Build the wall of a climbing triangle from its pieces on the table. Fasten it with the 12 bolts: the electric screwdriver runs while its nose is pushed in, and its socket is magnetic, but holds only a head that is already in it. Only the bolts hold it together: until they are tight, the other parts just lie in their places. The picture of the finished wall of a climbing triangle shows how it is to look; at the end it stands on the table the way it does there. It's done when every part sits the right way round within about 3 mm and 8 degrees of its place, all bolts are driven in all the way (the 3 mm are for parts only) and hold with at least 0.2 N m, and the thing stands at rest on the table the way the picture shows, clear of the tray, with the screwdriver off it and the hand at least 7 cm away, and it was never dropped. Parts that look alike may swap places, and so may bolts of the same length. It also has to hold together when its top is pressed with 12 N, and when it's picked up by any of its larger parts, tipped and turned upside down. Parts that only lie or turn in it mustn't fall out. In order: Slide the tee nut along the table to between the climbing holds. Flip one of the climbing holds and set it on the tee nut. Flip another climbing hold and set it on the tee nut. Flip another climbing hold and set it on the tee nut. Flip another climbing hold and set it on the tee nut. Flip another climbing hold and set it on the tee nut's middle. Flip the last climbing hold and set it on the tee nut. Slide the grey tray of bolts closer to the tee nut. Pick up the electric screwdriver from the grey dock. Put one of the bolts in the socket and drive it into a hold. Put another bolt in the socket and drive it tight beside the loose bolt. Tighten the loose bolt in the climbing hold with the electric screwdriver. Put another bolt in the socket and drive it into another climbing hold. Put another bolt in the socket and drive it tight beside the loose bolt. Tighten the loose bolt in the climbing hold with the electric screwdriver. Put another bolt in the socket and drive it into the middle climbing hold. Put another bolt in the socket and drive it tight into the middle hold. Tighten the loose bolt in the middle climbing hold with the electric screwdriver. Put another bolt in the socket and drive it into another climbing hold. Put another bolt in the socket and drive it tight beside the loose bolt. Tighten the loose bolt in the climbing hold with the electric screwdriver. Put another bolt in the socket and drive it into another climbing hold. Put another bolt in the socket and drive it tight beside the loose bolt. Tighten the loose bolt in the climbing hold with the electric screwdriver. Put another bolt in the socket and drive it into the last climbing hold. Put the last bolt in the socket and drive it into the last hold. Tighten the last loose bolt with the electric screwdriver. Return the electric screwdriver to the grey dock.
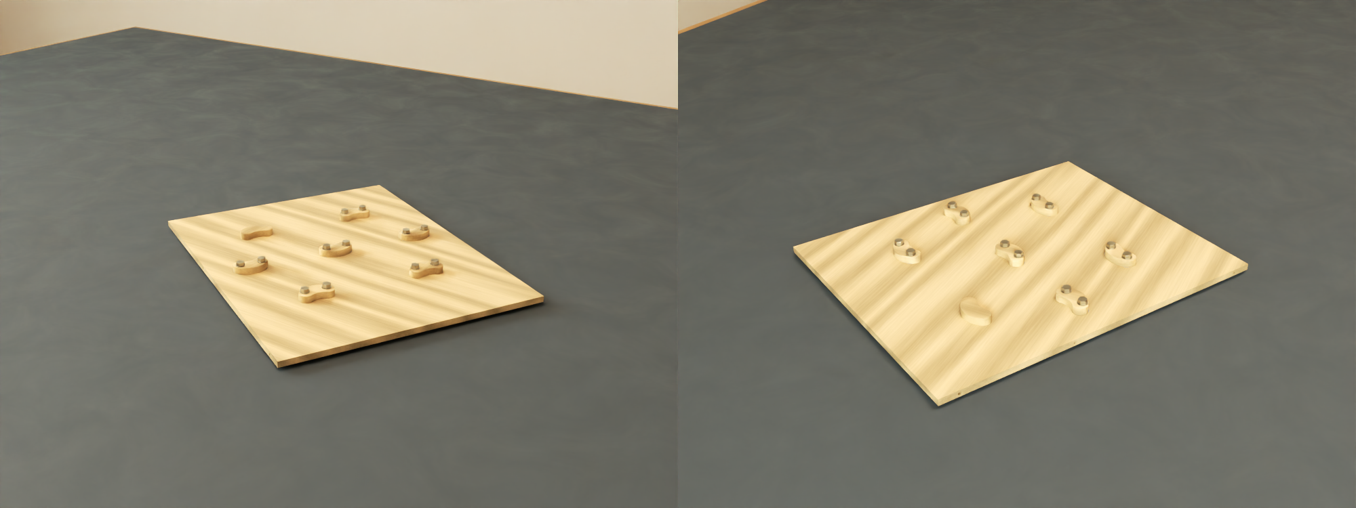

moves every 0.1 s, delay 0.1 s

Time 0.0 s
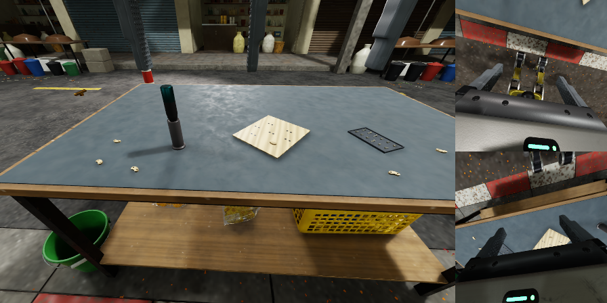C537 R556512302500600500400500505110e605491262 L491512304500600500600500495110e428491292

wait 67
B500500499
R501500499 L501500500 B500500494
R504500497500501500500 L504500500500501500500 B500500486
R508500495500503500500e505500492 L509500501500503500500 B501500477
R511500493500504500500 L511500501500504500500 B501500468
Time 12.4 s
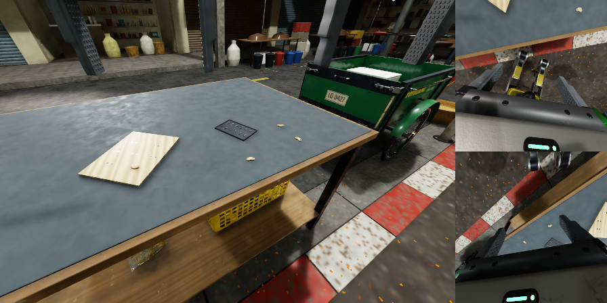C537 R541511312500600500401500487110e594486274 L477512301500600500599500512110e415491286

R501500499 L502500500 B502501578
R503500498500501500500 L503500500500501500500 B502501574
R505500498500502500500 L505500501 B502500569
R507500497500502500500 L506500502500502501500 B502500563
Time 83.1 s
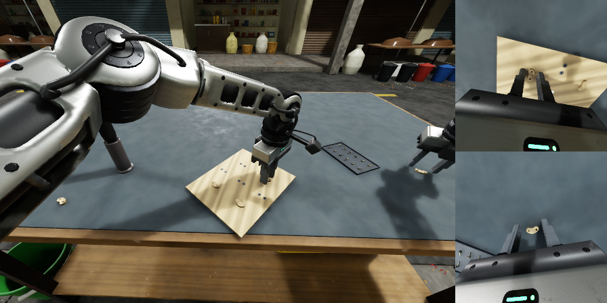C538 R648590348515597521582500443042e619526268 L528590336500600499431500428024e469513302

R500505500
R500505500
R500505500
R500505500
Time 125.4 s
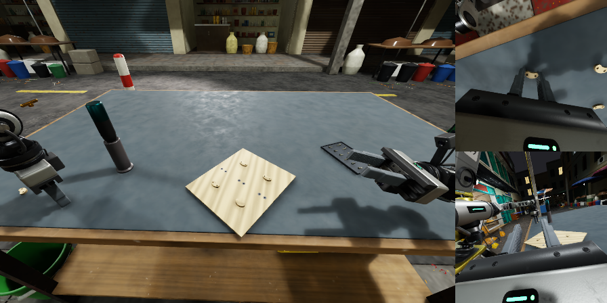C538 R563555315403474503503500600040e627546246 L396591319500600500415500553026e372530251

R495500501500500499500 L500496500
R488500502500500498500 L500490499
R477501505500500495500 L501481499
R467501507500500493500 L503474497
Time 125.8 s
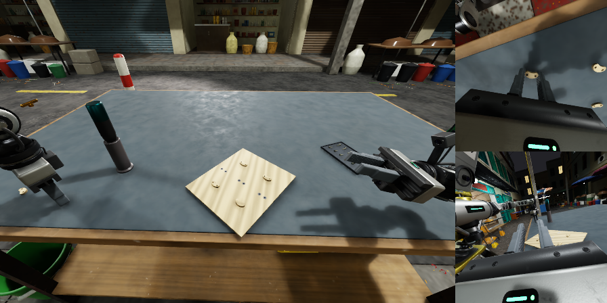C538 R561555315403475503503500600025e627546246 L396590318500600500415500553026e372530250

R460501508500500492500 L512471488
R455501508500500491500 L522473478
R455501508500500491500 L529476472
R456501508499500491500 L533479471499499499500
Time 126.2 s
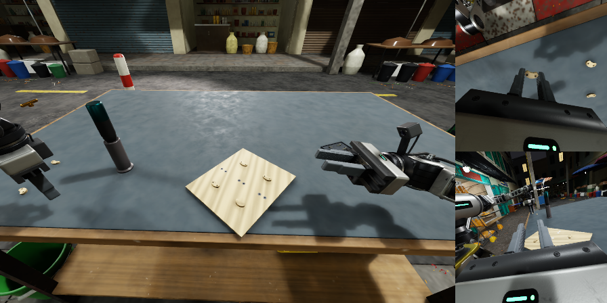C538 R544556318401487503503500600025e625547252 L401578313500600500415500553026e371530247

R459500507499501492500e492498521 L539482473499498495500
R461500506500501494500 L545484479499497489500
R464500505500500496500 L551486488498494482500
R466500504500500498500 L555488498497492476500
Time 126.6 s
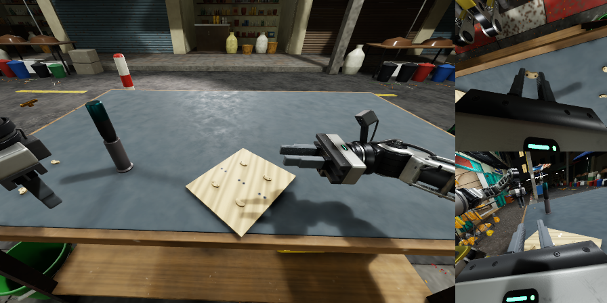C537 R530559320400498502502500600025e626551261 L421573300507600500414506550026e376534243

R469500502 L557491507496491471500
R471500501 L557492514495490468500
R478500500 L557492519493490466500e503494511
R486500500 L556492521492490465500
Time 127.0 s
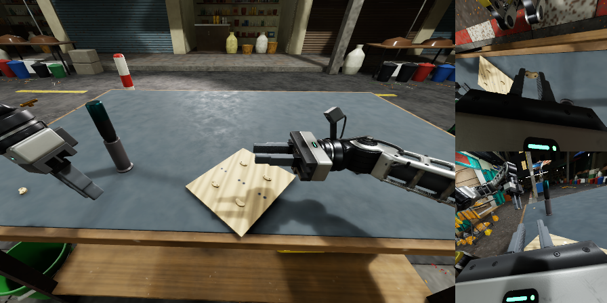C537 R516559321400500502502500600025e621553269 L444568302544590498418542538026e376532247

R494501501 L554491522492491465500
L553491521491492464500
L552490522489493465500
L551491522488493466500
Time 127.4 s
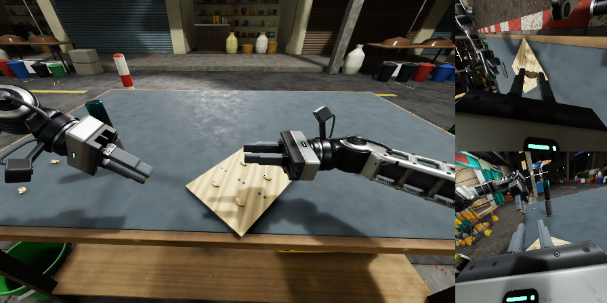C537 R512559321400500502502500600025e619553271 L468564311583556496446581522026e379530255

L550492522489494468500
L547493521490496472500
L543495516493497479500e521520534
L540498509495498487500
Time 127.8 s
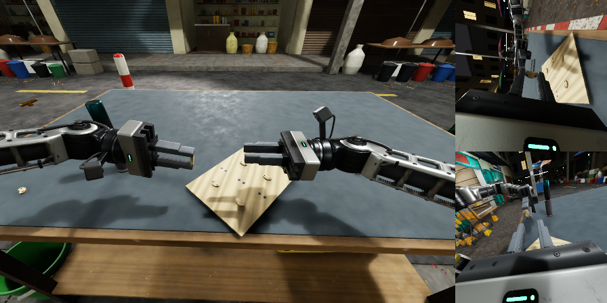C537 R513559321400500502502500600025e619553271 L489560319599513496487599505026e385536271

L537500504498499493500
L535502502
L527500501
R500499499 L517500500
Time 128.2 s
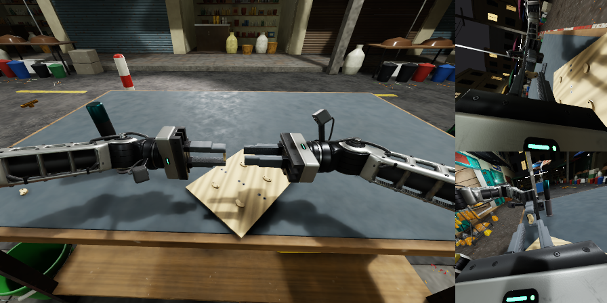C538 R509557323400500503503500600025e615551271 L501557323600500496500600501026e389540284

L507500500
hold
L500500500
hold
hold
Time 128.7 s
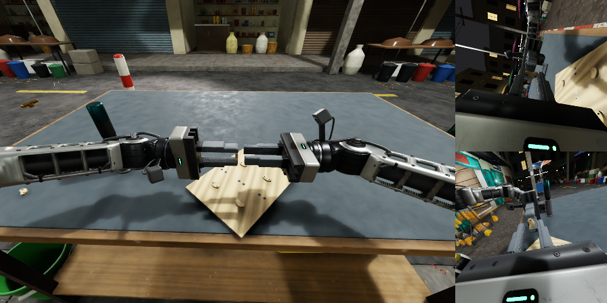C538 R509557323400500503503500600025e615551271 L506557323600500496500600501026e392541286

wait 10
R497501500
R494501500
R491502501
R490501501
R491501501
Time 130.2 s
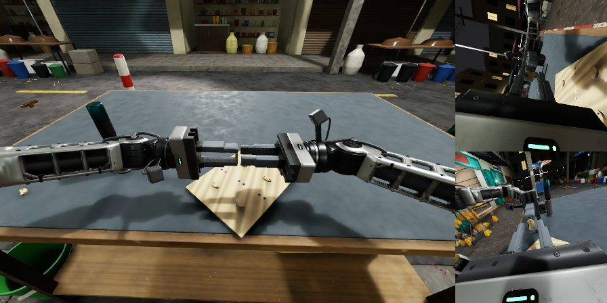C538 R507557323400500503503500600025e614552272 L506557323600500496500600501026e392541286

R494500500
R497500500
R499500500
hold
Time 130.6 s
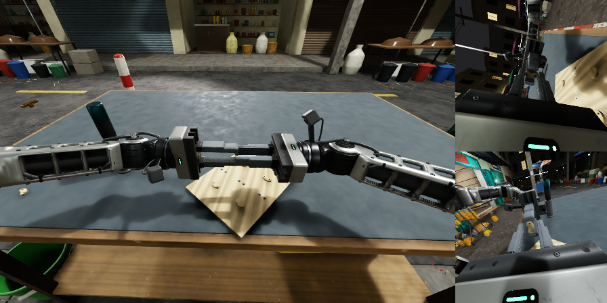C538 R504557323400500503503500600025e613552274 L506557323600500496500600501026e392541286

R500500500500500499474
hold
R500500500500500500500
hold
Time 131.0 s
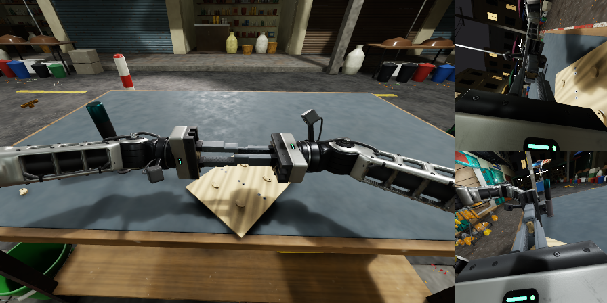C538 R504557323400501503503500600013e613552274 L506557323600500496500600501026e392541286

L500500500499500500500
hold
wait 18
L500500499500500500515
hold
